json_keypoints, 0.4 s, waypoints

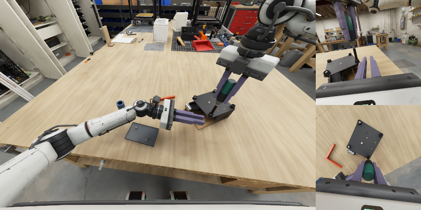R 443 -248 207, 1 0 -100, -74 -67 0, 30. L 397 -180 118, -18 -98 -9, -98 18 0, 14. Base. Head 0 48. Camera 148 0 489, 67 0 -74, 0 -100 0
{"right": {"points": [442.3, -247.4, 327.2, 461.7, -231.0, 207.2, 424.6, -264.6, 207.1]}, "left": {"points": [418.1, -62.3, 128.8, 380.0, -176.9, 118.4, 413.3, -183.0, 118.2]}, "base": [0.0, 0.0, 0.000], "head": [-0.002, 0.838]}

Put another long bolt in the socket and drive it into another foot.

{"right": {"points": [442.4, -248.3, 320.6, 450.5, -241.9, 200.7, 435.7, -255.3, 200.6]}, "left": {"points": [419.5, -62.7, 129.1, 380.2, -176.9, 118.0, 413.5, -183.3, 118.1]}, "base": [0.0, 0.0, -0.001]}
